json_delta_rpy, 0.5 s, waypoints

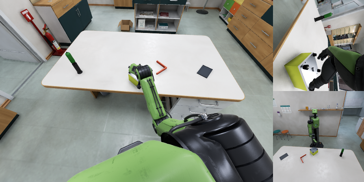R 588 -230 911, 38 -53 -76, 82 57 1, 84, tips 15 -4 124, 23 93 126, 6 98 125, -10 41 66. Base. Head -22 56. Camera 116 -27 1435, 52 -21 -83, -38 -93 0

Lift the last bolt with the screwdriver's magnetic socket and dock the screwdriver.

{"arm": {"position": {"x": 49.0, "y": 34.6, "z": 25.9}, "rotation": {"roll": 14.7, "pitch": 4.6, "yaw": -8.4}, "grip": 0.29, "thumb": {"thumb_x": 0.8, "thumb_y": 39.7, "thumb_z": -2.9}, "index": {"index_x": -0.9, "index_y": -19.1, "index_z": -0.8}, "middle": {"middle_x": 0.0, "middle_y": -21.4, "middle_z": -1.9}, "ring": {"ring_x": 0.0, "ring_y": 0.0, "ring_z": -3.0}}, "head": {"pan": 0.0, "tilt": -0.2}}
